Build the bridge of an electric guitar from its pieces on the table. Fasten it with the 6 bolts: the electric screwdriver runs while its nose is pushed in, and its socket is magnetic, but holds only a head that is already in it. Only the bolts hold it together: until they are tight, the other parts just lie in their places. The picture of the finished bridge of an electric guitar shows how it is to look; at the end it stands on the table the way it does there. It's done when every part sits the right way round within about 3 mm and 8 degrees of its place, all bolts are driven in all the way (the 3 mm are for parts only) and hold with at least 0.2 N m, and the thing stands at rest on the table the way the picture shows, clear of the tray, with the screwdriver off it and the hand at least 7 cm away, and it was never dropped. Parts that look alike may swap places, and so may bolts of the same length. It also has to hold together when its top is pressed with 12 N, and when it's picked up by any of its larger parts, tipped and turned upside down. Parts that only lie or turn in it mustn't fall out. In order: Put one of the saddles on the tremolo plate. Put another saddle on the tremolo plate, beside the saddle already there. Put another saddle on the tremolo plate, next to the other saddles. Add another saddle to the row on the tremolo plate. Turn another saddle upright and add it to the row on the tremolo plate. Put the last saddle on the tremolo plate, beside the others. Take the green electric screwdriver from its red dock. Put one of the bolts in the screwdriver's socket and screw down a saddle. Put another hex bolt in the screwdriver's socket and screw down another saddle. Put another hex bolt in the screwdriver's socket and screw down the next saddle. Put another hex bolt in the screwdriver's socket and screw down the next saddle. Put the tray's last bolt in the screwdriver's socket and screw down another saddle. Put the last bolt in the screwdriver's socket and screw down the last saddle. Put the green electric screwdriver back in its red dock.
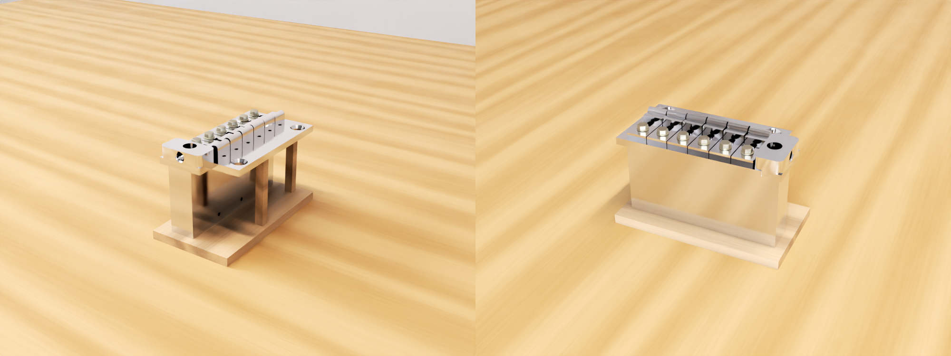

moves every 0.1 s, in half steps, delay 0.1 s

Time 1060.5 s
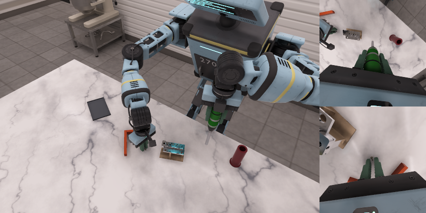C545 R485699379500600500429500429011e472626452 L549633364500600501596500473035e624594357

hold
R500500500
hold
hold
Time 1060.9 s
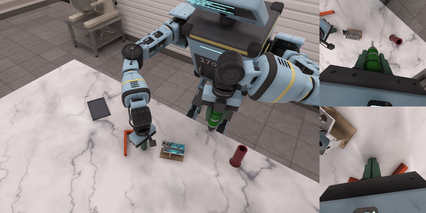C545 R485699379500600500429500429002e472625452 L549633364500600501596500473035e624594357

R500496500
R500490500
R502486499
R502488499
